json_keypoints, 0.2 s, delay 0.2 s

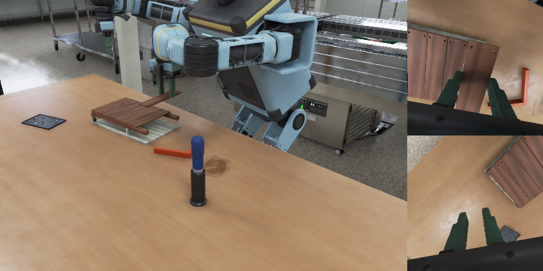R 436 -389 254, -1 0 -100, 24 97 0, 24. L 357 -43 153, -1 1 -100, -31 95 1, 42. Base. Camera 963 1119 619, -50 -75 -44, -83 55 0
{"right": {"points": [436.2, -388.6, 374.5, 430.1, -410.2, 254.5, 440.9, -367.4, 254.4]}, "left": {"points": [357.6, -44.0, 273.5, 347.2, -13.5, 153.8, 366.7, -72.5, 153.2]}, "base": [0.0, 0.0, 0.000]}

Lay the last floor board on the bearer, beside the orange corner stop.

{"right": {"points": [436.0, -388.9, 374.5, 430.0, -410.3, 254.6, 440.8, -367.6, 254.5]}, "left": {"points": [356.4, -44.0, 266.6, 347.8, -17.7, 146.7, 364.5, -69.2, 146.5]}, "base": [0.0, -0.1, 0.000]}
